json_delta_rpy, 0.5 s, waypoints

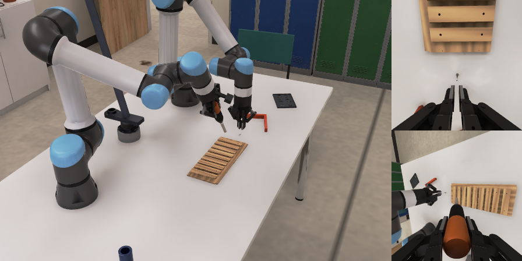R 435 -36 261, 3 54 -84, -1 -84 -54, 33. L 439 237 54, 0 0 -100, -100 2 0, 8. Camera 1014 -1300 1013, -40 76 -52, 89 45 -2

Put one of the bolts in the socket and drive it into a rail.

{"right": {"position": {"x": 0.0, "y": -0.3, "z": 0.8}, "rotation": {"roll": 0.2, "pitch": 0.0, "yaw": 0.0}, "grip": 0.17}, "left": {"position": {"x": -2.1, "y": -6.0, "z": -28.5}, "rotation": {"roll": 0.0, "pitch": 0.1, "yaw": -2.8}, "grip": 0.11}}
